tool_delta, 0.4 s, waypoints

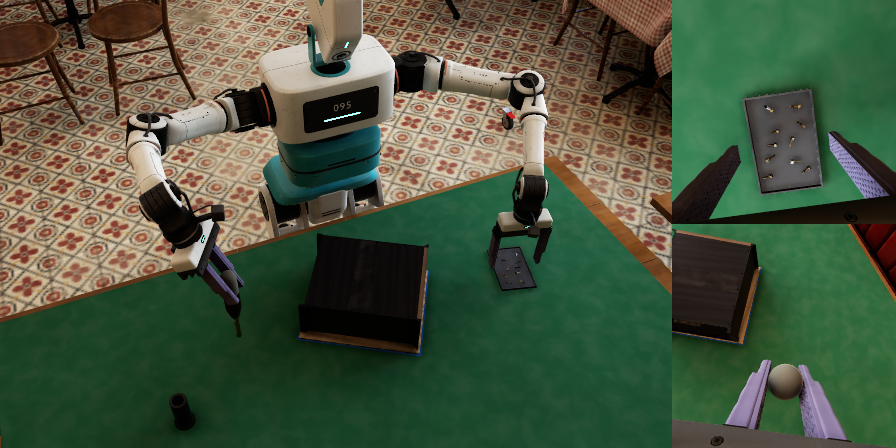R -227 1063 863, 41 91 -6, -14 0 -99, 34. L 461 1356 1198, 0 100 0, -99 0 -11, 114. Base. Camera 2160, -1 71 70, 100 2 0

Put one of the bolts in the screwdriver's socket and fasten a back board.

R500500499500500500467 L512500480501500550437 B500500500
